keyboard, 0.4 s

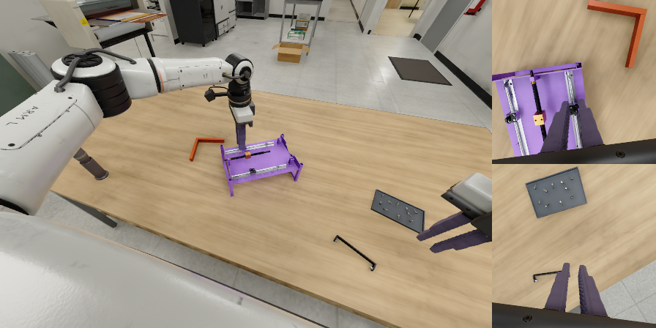R 410 397 114, 0 100 0, 49 0 -87, 17. L -19 435 470, 0 100 0, -27 0 96, 17. Base. Head 18 50. Camera 545, 0 76 65, 100 0 0

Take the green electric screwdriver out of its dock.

L> a9 r47 s1 e2
